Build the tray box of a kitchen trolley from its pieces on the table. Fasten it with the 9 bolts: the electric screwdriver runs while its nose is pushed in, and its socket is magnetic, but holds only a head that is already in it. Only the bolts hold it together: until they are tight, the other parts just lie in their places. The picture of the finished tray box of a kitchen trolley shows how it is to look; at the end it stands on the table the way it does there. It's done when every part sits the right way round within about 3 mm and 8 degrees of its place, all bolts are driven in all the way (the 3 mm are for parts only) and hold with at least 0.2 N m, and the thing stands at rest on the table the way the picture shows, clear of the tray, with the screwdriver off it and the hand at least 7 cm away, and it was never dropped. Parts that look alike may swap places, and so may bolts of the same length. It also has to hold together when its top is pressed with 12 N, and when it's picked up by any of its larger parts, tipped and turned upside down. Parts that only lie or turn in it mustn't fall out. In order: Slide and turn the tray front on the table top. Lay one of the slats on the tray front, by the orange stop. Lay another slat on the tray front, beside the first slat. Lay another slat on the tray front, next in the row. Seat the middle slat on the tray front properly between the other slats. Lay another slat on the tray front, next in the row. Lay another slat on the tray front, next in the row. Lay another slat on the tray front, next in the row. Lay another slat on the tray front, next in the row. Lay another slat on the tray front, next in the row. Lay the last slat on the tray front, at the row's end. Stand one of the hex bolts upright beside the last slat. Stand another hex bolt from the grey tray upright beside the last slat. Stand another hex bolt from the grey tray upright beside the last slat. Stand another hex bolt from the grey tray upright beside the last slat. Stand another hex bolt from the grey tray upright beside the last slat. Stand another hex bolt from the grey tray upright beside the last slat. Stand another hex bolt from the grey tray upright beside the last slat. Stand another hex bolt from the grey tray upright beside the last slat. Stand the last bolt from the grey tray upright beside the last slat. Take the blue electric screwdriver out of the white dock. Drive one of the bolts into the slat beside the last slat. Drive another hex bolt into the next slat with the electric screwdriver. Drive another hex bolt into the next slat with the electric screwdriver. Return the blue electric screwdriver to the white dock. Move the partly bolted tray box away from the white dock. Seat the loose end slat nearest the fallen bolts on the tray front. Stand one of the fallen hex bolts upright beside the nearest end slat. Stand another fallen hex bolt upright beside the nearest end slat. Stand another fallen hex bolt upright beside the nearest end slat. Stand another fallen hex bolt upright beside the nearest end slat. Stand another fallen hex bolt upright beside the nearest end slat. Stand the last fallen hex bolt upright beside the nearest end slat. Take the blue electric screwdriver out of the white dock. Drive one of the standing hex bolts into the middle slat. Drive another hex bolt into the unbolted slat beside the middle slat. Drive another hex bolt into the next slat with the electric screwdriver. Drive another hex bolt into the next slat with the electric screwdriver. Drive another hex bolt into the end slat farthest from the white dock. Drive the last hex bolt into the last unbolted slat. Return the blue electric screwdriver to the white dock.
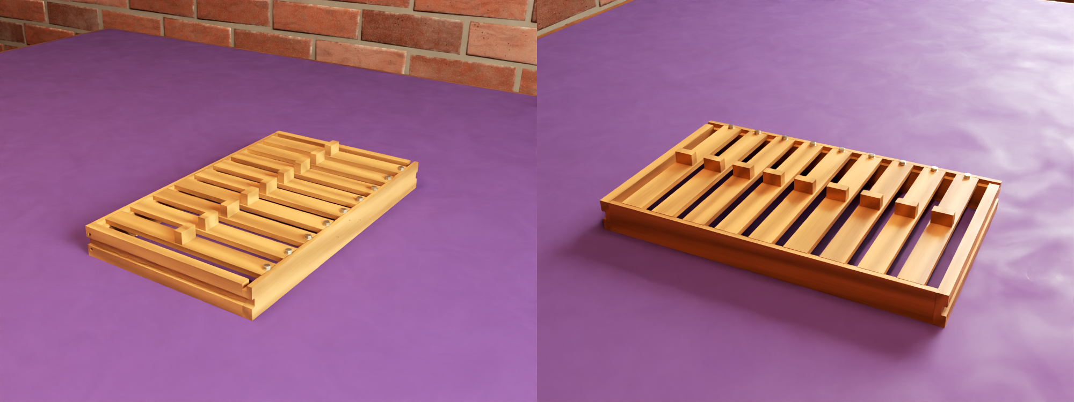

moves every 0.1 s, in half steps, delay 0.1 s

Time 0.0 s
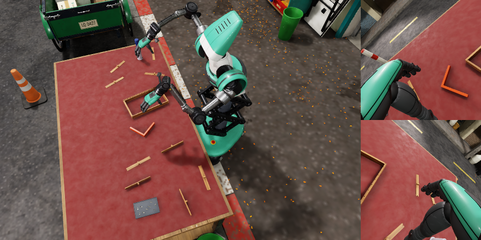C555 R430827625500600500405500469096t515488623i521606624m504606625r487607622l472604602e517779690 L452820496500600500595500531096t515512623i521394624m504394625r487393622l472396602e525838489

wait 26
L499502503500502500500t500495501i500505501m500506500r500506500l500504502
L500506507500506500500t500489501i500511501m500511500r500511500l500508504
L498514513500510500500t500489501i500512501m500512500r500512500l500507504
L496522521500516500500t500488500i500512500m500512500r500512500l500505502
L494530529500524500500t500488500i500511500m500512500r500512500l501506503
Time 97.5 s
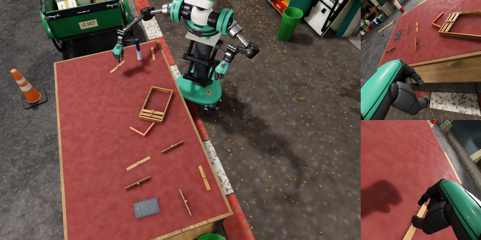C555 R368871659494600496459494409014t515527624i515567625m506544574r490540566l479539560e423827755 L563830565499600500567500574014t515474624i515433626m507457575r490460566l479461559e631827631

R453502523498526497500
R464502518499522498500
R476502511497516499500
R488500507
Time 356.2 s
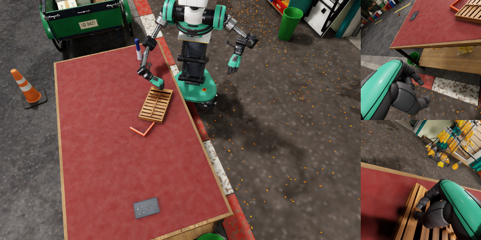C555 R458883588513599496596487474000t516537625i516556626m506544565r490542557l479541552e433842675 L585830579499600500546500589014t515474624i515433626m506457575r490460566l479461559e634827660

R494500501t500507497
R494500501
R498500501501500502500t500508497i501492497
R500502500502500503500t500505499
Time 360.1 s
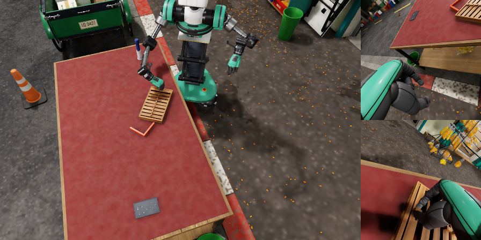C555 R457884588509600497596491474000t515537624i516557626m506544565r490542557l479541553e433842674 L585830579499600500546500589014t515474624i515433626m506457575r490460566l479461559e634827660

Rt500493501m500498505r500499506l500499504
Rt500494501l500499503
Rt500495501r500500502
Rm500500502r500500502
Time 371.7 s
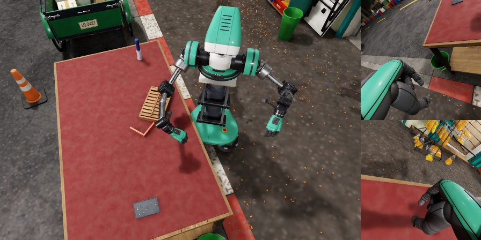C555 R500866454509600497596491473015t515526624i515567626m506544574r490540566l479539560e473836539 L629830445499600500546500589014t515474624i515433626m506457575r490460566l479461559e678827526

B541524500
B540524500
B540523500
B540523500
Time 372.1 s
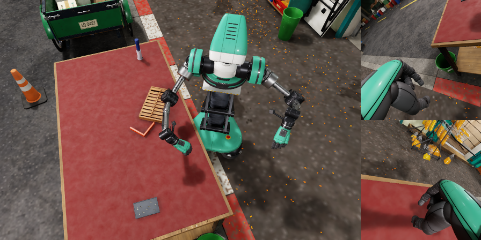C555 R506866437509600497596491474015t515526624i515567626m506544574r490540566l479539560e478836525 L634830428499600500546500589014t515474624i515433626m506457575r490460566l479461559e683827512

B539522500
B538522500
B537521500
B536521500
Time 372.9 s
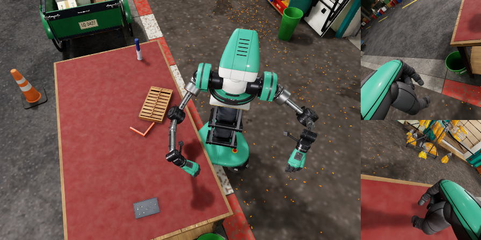C555 R518867400509600497596491474015t515526624i515567626m506544574r490540566l479539560e491836485 L646830391499600500546500589014t515474624i515433626m506457575r490460566l479461559e695827472

B531518500
B529517500
B528516500
B526515500
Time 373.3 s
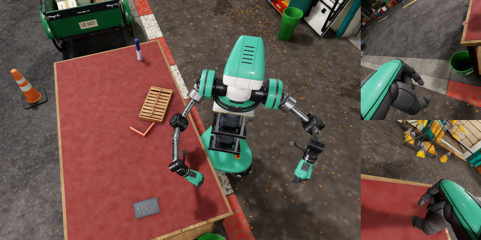C555 R522867387508600497596491474015t515526624i515567626m506544574r490540566l479539560e495836474 L650830378499600500546500589014t515474624i515433626m506457575r490460566l479461559e699827461

B525515500
B523514500
B522512500
B520511500
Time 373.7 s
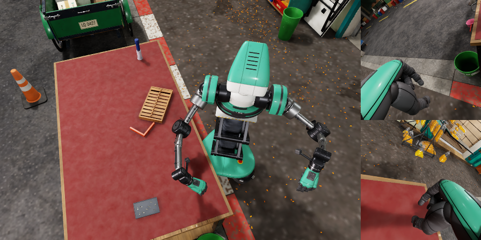C555 R526867376509600497596491473015t515526624i515567626m506544574r490540566l479539560e499836462 L654830367499600500546500589014t515474624i515433626m506457575r490460566l479461559e703827449

B519511500
B517510500
B515509500
B513508500
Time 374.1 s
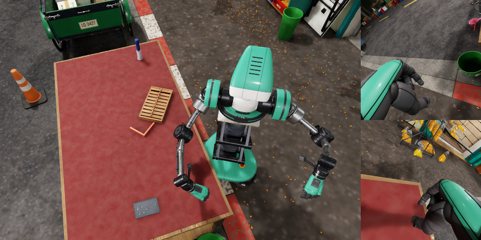C555 R529867367509600497596491474015t515526624i515567626m506544574r490540566l479539560e501836453 L657830358499600500546500589014t515474624i515433626m506457575r490460566l479461559e706827440

B511506500
B510505500
B508505500
B506504500
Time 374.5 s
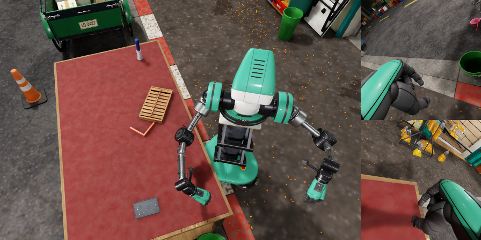C555 R530866362509600497596491474015t515526624i515567626m506544574r490540566l479539560e503836448 L658830353499600500546500589014t515474624i515433626m506457575r490460566l479461559e707827435

B504502500
hold
hold
hold
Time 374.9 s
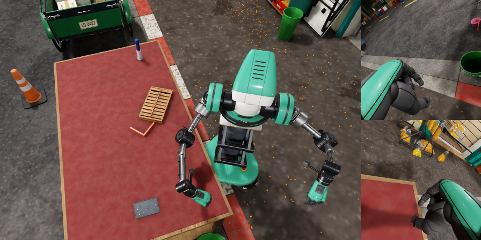C555 R531867360509600497596491474015t515526624i515567626m506544574r490540566l479539560e504836446 L659830351499600500546500589014t515474624i515433626m506457575r490460566l479461559e708827433

hold
hold
hold
hold
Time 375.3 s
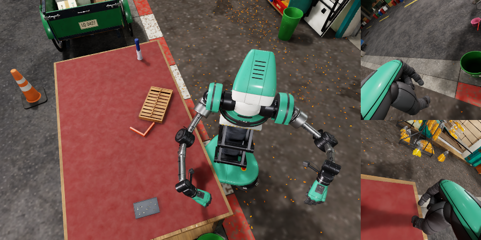C555 R531867360509600497596491474015t515526624i515567626m506544574r490540566l479539560e504836446 L659830351499600500546500589014t515474624i515433626m506457575r490460566l479461559e708827433

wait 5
Rt500498501i500504501
Rt499487502i499515501
Rt500474501i500528500
Rt500468498i500530498
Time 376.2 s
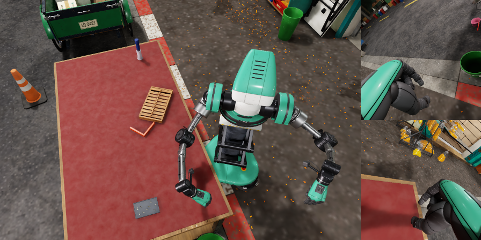C555 R531866360509600497596491473022t515522625i515573627m506544574r490540566l479539560e504836446 L659830351499600500546500589014t515474624i515433626m506457575r490460566l479461559e708827433

Rt501475497i501522497
hold
Rt500495499
hold
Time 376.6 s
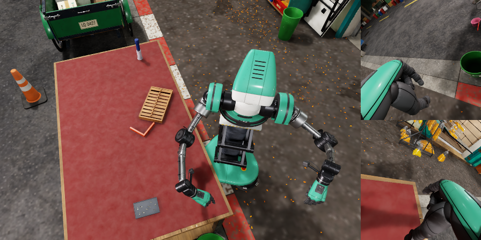C555 R531866360509600497596491473070t515489623i515604624m506544574r490540566l479539560e504836446 L659830351499600500546500589014t515474624i515433626m506457575r490460566l479461559e708827433

hold
Rt500503501i500492502
R494500501500504500500t500508501i500486501
R486500504500508500500t500511501i500485497
R474500503500516500500t500512500i500489492
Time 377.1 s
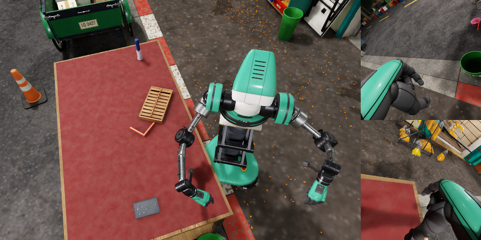C555 R530867360508600497595491472060t515494624i515593625m506544574r490540566l479539560e503836446 L659830351499600500546500589014t515474624i515433626m506457575r490460566l479461559e708827433

R465502504501522502500t500510497i500489485
R457504506501528502500t500510491i501489486
R451502507500532500500t500512483i501490491
R448502507500534500500t500509486i501490497
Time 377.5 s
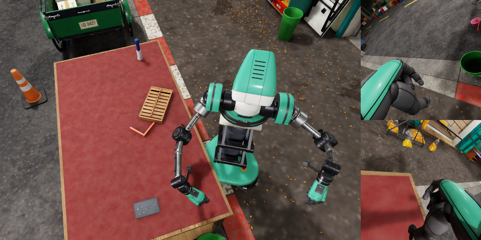C555 R520867362507600496587492452033t516511615i516576608m506544574r490540566l479539560e498839453 L659830351499600500546500589014t515474624i515433626m506457575r490460566l479461559e708827433

R448502507501534502500t500510491i501489500
R448504507501534502500t501510497i501488500
R447504505501534502500t502510499i501495500
R447504505501534502500t502509500i501495500
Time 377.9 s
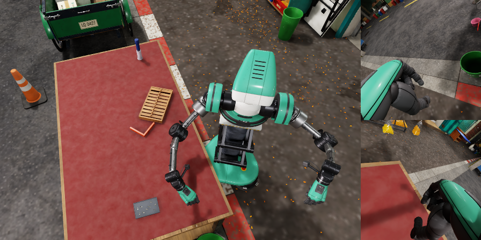C555 R510868363505600495574493434016t516522607i518564608m506544574r490540566l479539560e494840458 L659830351499600500546500589014t515474624i515433626m506457575r490460566l479461559e708827433

R448504507501534502500t501506500
R448504507501532502500t500507500i500497500
R448504507501532502500t499498499i500497499
R448504507501534502500t500500498i501495498m500500498r500500498l500500498
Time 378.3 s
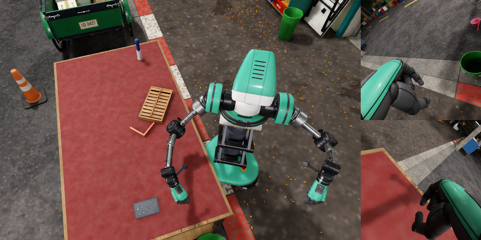C555 R499869364503600495556494417006t518531607i518560608m506544574r490540566l479539560e490841465 L659830351499600500546500589014t515474624i515433626m506457575r490460566l479461559e708827433

R447502508500534500500t500503498i501493497m500500497r500500497
R447504508500534500500t501506498i501494497m500500497r500500497l501500497
R447504505501534502500t501506498m500500497r500500497
R447504505503534501500t500501501i499506503m500500502r500500502l500500502
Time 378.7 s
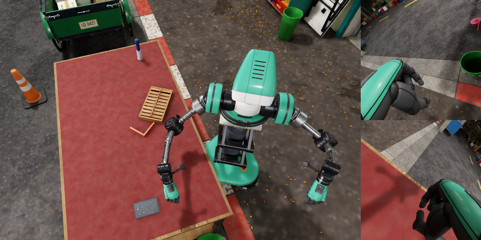C555 R487870365502600495533495406000t518534604i519553605m507544571r490540563l479539557e487841470 L659830351499600500546500589014t515474624i515433626m506457575r490460566l479461559e708827433

R447502505503534501500t500499502m500500502r500500502l500500502
R447502505501534502500t499498502m500500502r500500502
R448502507501534502500m500500502r500500502l500500501e489490513
R448504507501532502500
